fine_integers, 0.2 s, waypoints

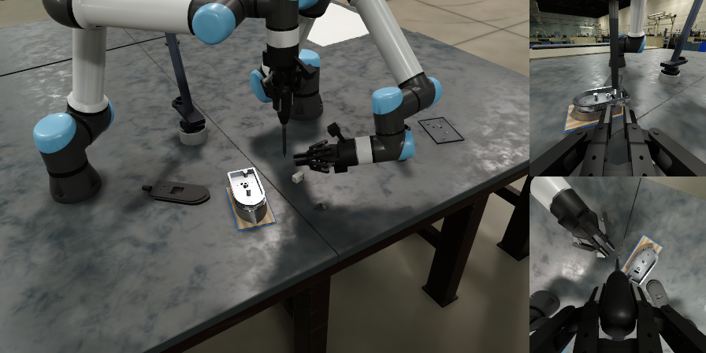R 431 116 310, 0 -2 -100, 26 -97 1, 35. L 456 158 121, -56 -81 -18, -82 57 0, 16. Camera 1306 -400 865, -70 36 -62, 49 87 -5
43091,11599,31029,30993,4090,-60,3546,45584,15796,12061,8379,-15989,6970,1601

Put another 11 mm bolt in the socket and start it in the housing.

44112,5286,30029,30987,4074,-85,0,46794,22012,16061,10465,-15692,5187,1580
